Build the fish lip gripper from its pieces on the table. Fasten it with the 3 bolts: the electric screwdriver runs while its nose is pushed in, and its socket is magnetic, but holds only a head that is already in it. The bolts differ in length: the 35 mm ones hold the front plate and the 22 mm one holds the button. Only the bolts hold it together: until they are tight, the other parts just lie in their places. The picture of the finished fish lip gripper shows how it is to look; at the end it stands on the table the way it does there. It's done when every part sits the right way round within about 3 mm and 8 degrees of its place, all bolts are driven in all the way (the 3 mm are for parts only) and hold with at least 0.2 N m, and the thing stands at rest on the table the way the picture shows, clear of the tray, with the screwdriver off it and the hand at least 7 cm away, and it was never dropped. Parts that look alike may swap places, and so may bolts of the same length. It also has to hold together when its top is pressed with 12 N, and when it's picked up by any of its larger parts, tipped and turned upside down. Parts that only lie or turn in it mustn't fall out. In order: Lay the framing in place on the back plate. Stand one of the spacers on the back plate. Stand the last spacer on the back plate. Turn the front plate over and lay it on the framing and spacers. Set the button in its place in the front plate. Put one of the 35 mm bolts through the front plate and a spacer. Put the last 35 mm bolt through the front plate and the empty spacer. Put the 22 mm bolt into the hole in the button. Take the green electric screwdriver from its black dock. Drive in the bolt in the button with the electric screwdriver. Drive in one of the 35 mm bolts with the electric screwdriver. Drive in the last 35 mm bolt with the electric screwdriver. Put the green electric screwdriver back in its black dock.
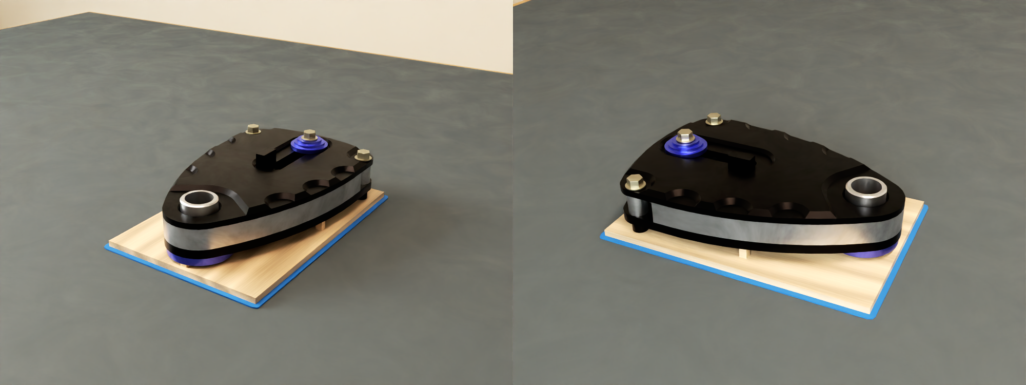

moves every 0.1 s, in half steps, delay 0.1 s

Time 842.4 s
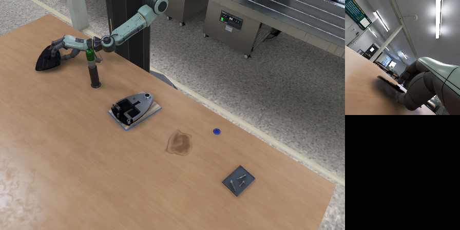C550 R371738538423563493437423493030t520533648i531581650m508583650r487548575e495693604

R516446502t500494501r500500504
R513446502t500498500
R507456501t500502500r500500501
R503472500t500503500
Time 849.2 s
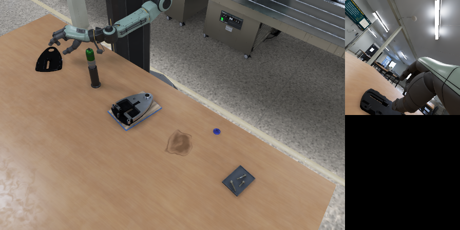C550 R374726539423563493437423493058t519505651i526609652m507556618r486548579e500692608

Rt500482497i493516496m501497473
Rm500499488
Rm500500494
hold
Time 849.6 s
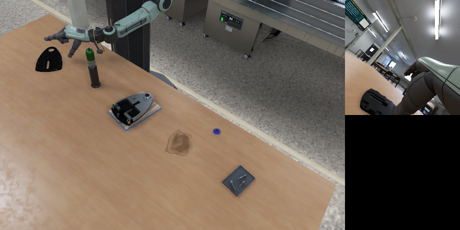C550 R374726539423563493437423493082t519488648i519624649m508552590r486548579e500692608

Ri500501500
hold
hold
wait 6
R497500503 B500500493
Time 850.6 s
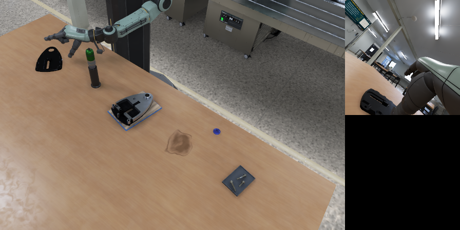C550 R374726539423563493437423493082t519487648i519625648m508552590r486548579e500692608

R490500513500504500500 B500500479
R481500527500508500500 B500500466
R480500531500508500500 B500500460
R484500524500506500500 B500500463
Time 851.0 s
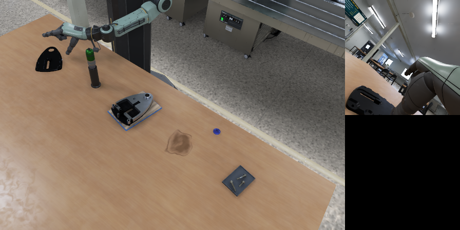C550 R367726550423563502437423500082t519487648i519625648m508552590r486548579e499692604

R497500506 B500500475
R511500483500496500500
R519500468501492499500
R517498469500492500500
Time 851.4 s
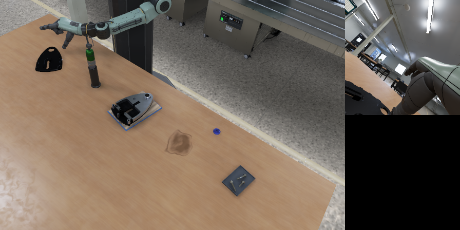C550 R363726556423564506436423504082t519487648i519625648m508552590r486548579e499692604

R510500482
R503500492500498500500
R500500497
hold
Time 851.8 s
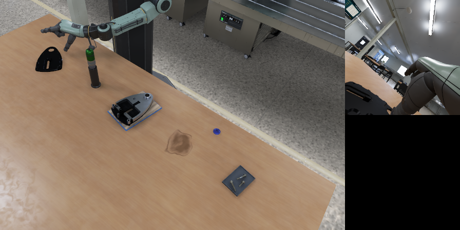C550 R365726552423563504437423502082t519487648i519625648m508552590r486548579e499692604

hold
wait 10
Rt500501501i500494502
R499500499503502497500t500504501i500490502
R497500494506502494500t500508501i500488501
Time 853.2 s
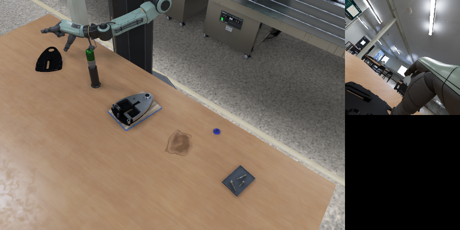C550 R365726552423564505436423501078t519489648i519619650m508552590r486548579e499692604

R494498491511504489500t500510501i500489500
R493498490516506485500t501510500i500491499
R492500486520506480500i500491499
R492500483521506476500t500504498i500490493
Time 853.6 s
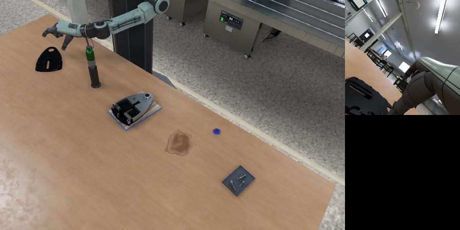C550 R364726550431571515428431496057t520502650i520604650m508552590r486548579e494693602

R492502483521502471500t500503499i501490488
R490502484520498469500t500506500i502491485
R490504487517496469500t500508499i502492488
R492502489516492470500t500510494i502491493
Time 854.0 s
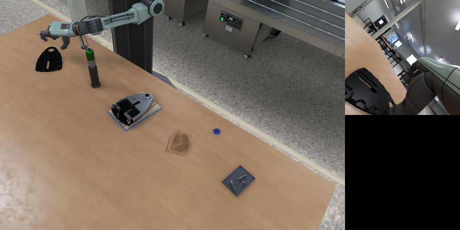C550 R363728547449582527414450486044t520508649i522590633m508552590r486548579e487694597

R492502489516488470500t500511486i501491497
R492504489514486469500t502511482i501494500
R492506489513484470500t502510486i501496500
R492506491513480470500t501509493i500498500
